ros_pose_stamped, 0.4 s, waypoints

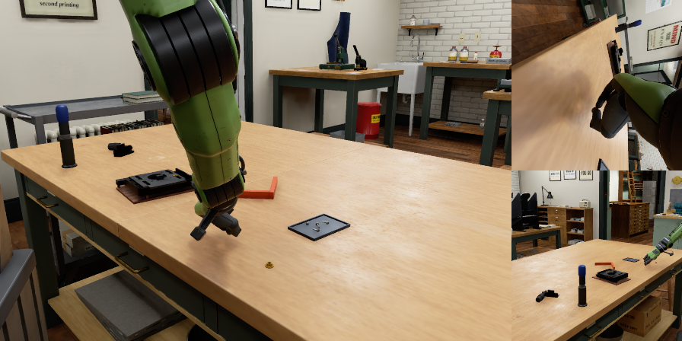R 338 -377 16, 35 -53 -78, 86 51 4, 0, tips 18 37 106, 19 57 107, 7 45 64, -10 42 57. Base. Camera -464 -261 389, 94 -20 -29, -21 -98 -1
pose: {position: {x: 0.3377, y: -0.3774, z: 0.0163}, orientation: {x: 0.472, y: 0.815, z: -0.151, w: 0.299}}
gripper: {position: 0.0000}
thumb: {thumb_x: 0.0178, thumb_y: 0.0372, thumb_z: 0.1059}
index: {index_x: 0.0185, index_y: 0.0568, index_z: 0.1074}
middle: {middle_x: 0.0067, middle_y: 0.0448, middle_z: 0.0643}
ring: {ring_x: -0.0099, ring_y: 0.0423, ring_z: 0.0573}
base: {forward: 0.0000, left: 0.0000, turn_left: 0.000}

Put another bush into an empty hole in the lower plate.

pose: {position: {x: 0.3421, y: -0.3740, z: 0.0127}, orientation: {x: 0.371, y: 0.817, z: -0.181, w: 0.403}}
gripper: {position: 0.0006}
thumb: {thumb_x: 0.0179, thumb_y: 0.0400, thumb_z: 0.1046}
index: {index_x: 0.0186, index_y: 0.0540, index_z: 0.1060}
middle: {middle_x: 0.0067, middle_y: 0.0449, middle_z: 0.0643}
ring: {ring_x: -0.0098, ring_y: 0.0415, ring_z: 0.0579}
base: {forward: -0.0007, left: 0.0000, turn_left: 0.001}
